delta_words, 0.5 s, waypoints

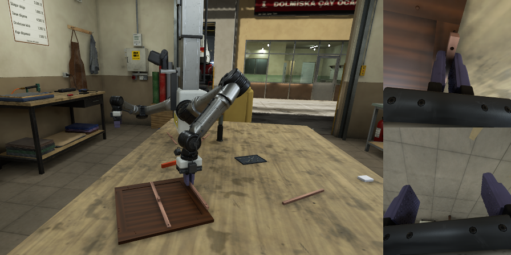R -532 393 1572, 0 100 0, 19 0 -98, 94. L -2 442 826, 0 100 0, 93 0 36, 9. Base. Camera 1235, 1 25 97, 100 -2 0

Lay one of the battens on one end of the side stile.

L left 1 down 6 away 1 close 1 B500500500
